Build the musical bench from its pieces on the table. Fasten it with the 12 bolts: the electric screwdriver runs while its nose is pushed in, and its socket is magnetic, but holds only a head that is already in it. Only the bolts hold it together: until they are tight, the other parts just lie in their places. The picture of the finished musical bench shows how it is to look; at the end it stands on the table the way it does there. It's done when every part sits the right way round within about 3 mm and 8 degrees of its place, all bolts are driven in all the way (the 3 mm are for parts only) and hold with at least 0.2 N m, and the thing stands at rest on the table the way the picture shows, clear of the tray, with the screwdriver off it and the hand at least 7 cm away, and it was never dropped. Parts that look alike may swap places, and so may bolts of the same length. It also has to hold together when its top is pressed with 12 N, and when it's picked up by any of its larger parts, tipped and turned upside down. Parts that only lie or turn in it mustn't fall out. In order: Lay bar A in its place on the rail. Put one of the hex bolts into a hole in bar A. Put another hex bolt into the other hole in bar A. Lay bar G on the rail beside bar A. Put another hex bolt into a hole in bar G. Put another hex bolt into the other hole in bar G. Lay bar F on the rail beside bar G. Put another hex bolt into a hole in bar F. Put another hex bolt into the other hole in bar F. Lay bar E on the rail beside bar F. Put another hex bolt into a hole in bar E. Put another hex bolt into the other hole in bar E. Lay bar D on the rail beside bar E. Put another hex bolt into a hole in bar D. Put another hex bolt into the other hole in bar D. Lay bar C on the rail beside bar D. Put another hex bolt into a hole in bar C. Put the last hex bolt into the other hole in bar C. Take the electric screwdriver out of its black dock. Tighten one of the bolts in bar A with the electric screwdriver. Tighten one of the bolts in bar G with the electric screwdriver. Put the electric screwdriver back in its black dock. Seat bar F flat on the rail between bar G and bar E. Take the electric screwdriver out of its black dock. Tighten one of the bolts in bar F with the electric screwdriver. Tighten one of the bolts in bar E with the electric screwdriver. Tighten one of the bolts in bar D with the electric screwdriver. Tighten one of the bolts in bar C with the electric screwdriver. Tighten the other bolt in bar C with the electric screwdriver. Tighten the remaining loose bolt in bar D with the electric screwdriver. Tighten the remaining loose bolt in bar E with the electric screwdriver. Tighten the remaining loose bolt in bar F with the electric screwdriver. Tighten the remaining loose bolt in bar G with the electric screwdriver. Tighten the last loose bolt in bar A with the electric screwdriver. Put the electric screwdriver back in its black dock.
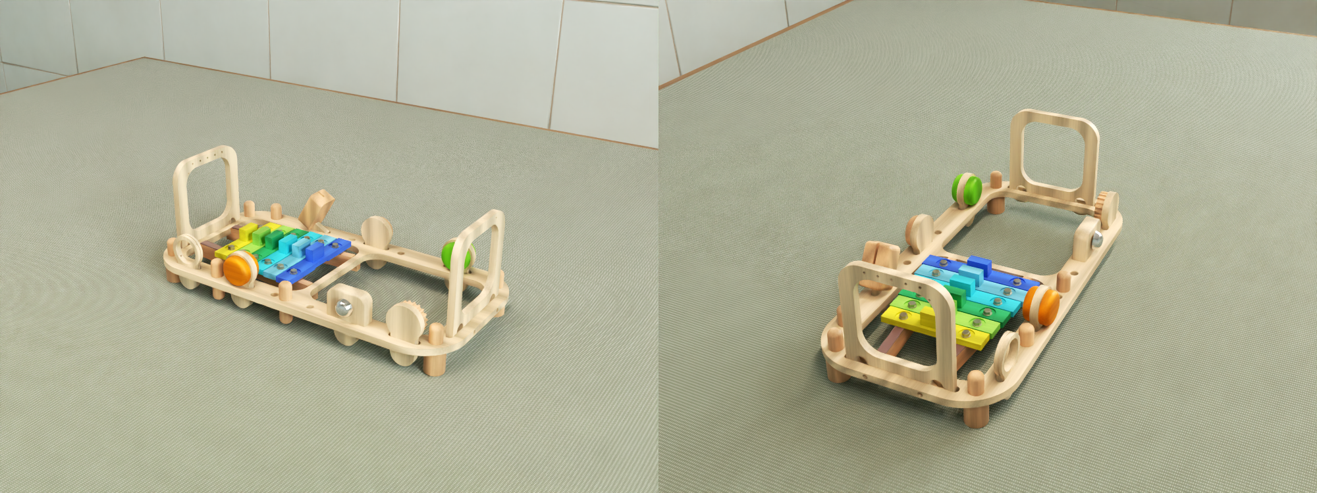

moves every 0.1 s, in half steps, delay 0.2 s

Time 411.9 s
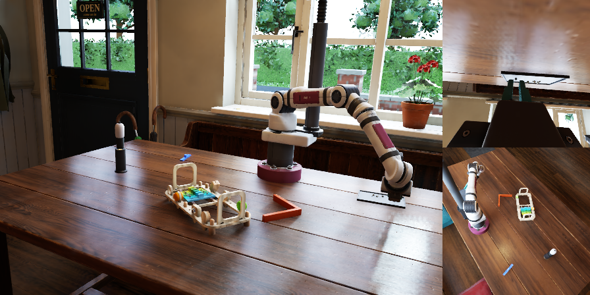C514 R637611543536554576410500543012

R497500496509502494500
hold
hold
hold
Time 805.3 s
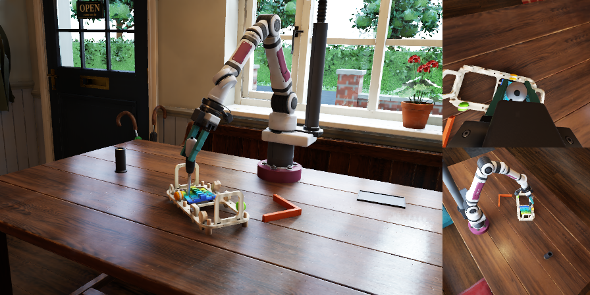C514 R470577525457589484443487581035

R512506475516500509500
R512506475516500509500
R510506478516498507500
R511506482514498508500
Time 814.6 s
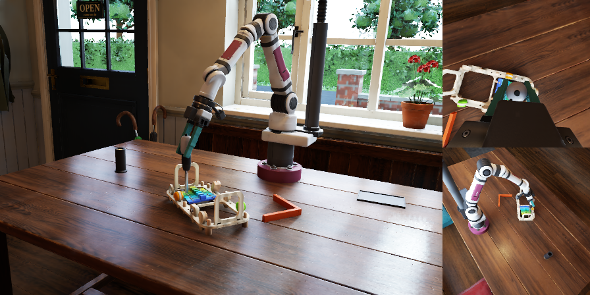C514 R466576531465590475442499581035

hold
hold
hold
hold
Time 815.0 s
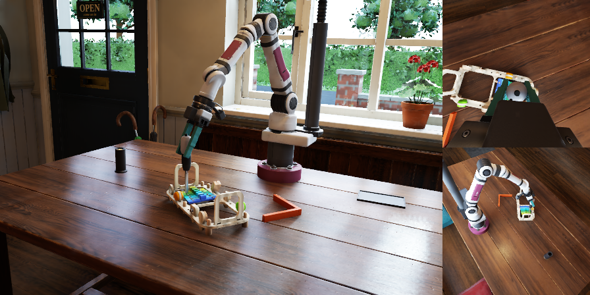C514 R466576531465590475442499581035

hold
hold
R500506500
R500508500
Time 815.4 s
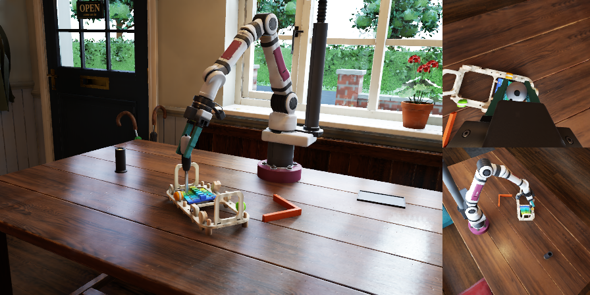C514 R466576531465590475442499581035

hold
hold
hold
R500506500
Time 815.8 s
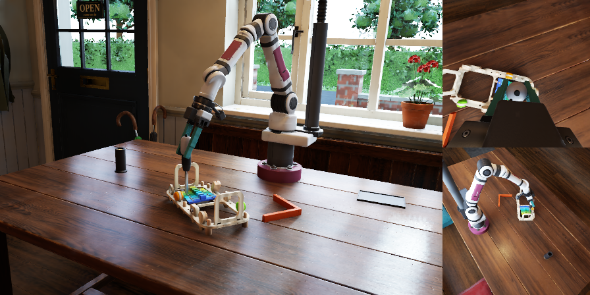C514 R466577531465590476442499581035

hold
hold
R500508502
hold
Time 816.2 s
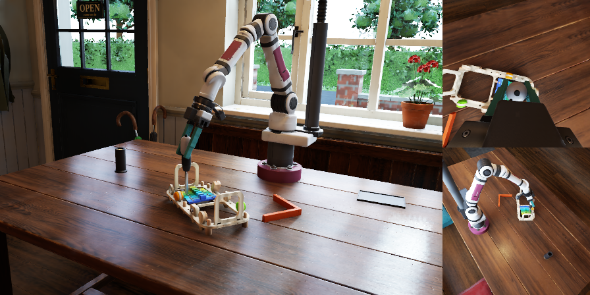C514 R466577531465590476442499581035

hold
hold
hold
hold
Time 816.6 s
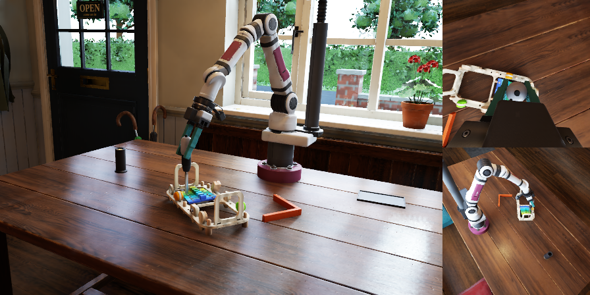C514 R466577531465590475442499581035

hold
hold
R500506500
hold
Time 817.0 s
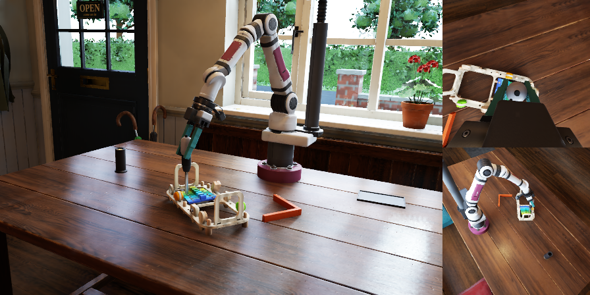C514 R466577531465590475441499581035

hold
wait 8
R500504502
R500500502
R500500498
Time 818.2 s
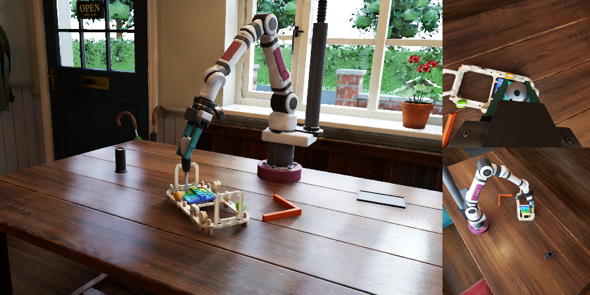C514 R466577531465590476442499581035

R501502496504500501500
R502502491507500503500
R506502489507500505500
R508504486511500506500
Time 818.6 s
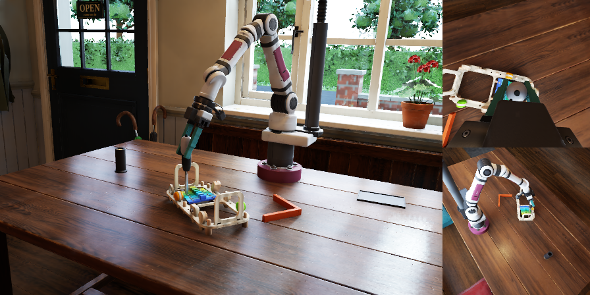C514 R466577530464591478442496581035

R509504482512500508500
R510504478514500508500
R510504476516500509500
R512504475514500510500
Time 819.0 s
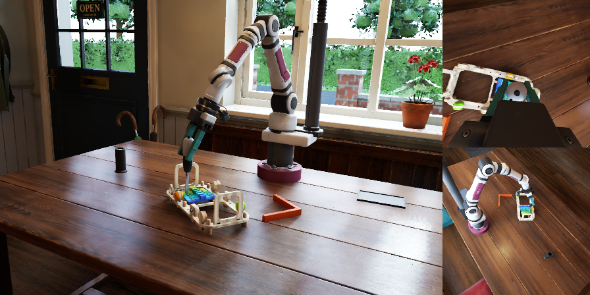C514 R468577528459590487443485581035

R512506475514498510500
R512506475516498509500
R510506478516500509500
R509506482514500508500
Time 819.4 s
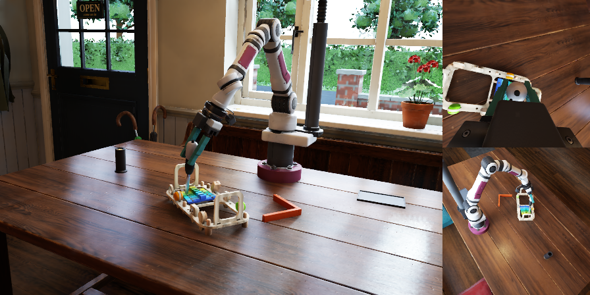C514 R470578523452588500444470577035

R510506486511500506500
R508506488509498506500
R506504491507500505500
R500492502500500498500
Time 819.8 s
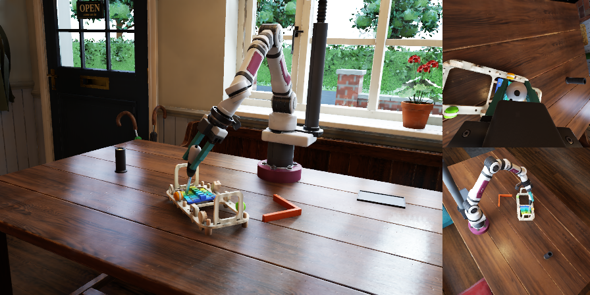C514 R472580520446584510447457573035

R494476513489500494500
R486470525480500490500
R480476534475500486500
R475484541471502485500
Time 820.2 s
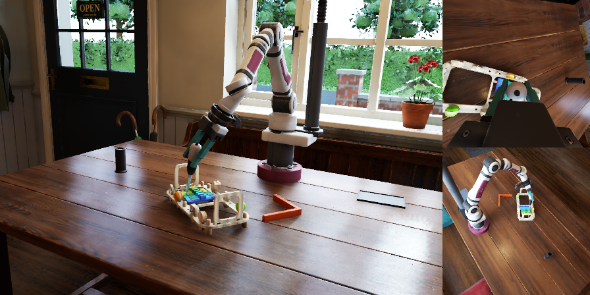C514 R472577521448585506446461574035

R476488543468502484500
R477492539471502485500
R480494534475502488500
R485496527482500491500
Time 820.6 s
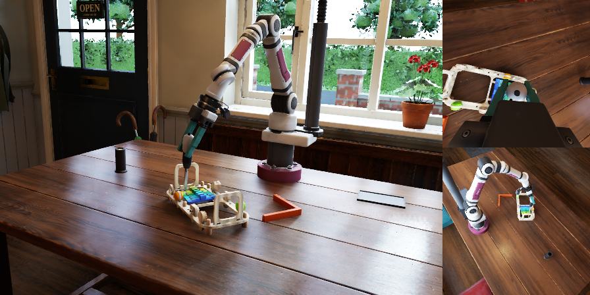C514 R466574530459590484443488581035

R490496520487500494500
R494496511
R497496505498500498500
R500498500
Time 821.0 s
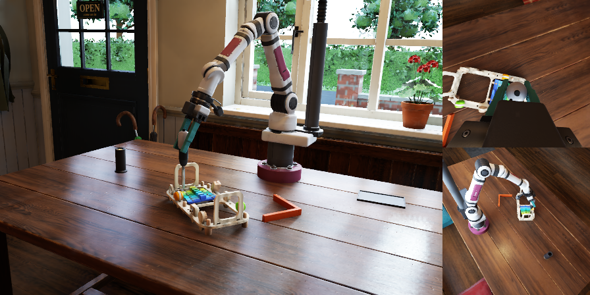C514 R463573534463589475443499582035

hold
hold
hold
hold
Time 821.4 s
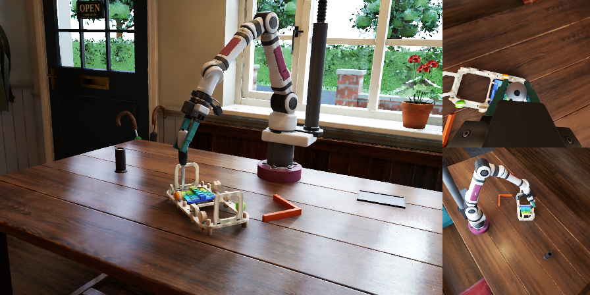C514 R463573534463589475443500582035

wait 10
R500500502
R503500504500498502500
R505500503501498504500
R507500503
R507502503
R505502503
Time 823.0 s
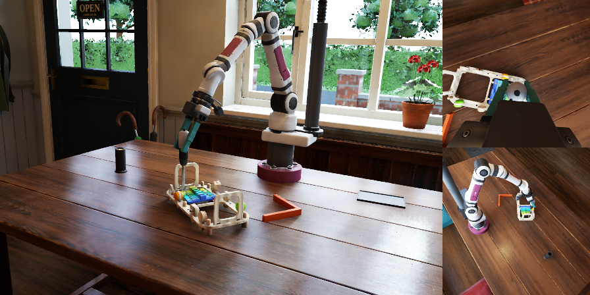C514 R464573535462589475442498582035

R504502501
R506502499
R506502499
hold
